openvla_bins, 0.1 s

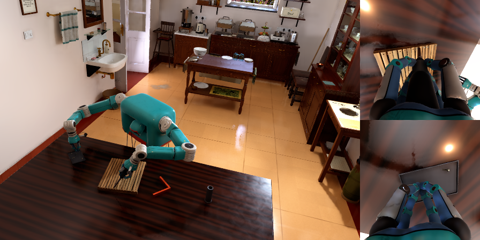R -776 224 2055, 8 89 45, -41 44 -80, 0, tips 0 -6 124, 7 0 125, 0 4 125, -6 0 124. L -350 336 1692, -57 70 43, -63 -3 -78, 23, tips 0 20 123, 19 0 122, 0 -16 122, -16 0 122. Base. Camera 2069, 8 -87 -49

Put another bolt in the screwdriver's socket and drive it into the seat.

127 128 126 123 102 112 0 128 128 128 128 128 128 128 128 128 128 128 128 122 121 133 120 137 136 16 128 128 128 128 128 128 128 128 128 129 128 128 128 128 128
